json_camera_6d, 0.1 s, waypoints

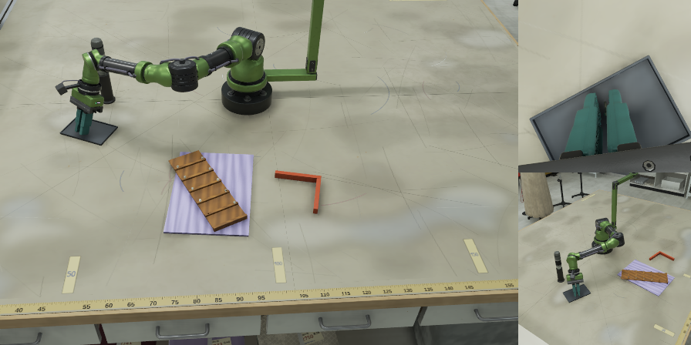R -545 -134 1673, -28 88 39, -78 -44 45, 12. Camera 1079, 2 -73 -68
{"arm": {"position": [-0.545, -0.134, 1.673], "rotation": [-0.565, 0.176, -0.806, -0.777, -0.443, 0.447], "gripper": 0.012}}

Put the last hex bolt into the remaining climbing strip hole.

{"arm": {"position": [-0.545, -0.136, 1.671], "rotation": [-0.560, 0.181, -0.808, -0.780, -0.442, 0.442], "gripper": 0.012}}
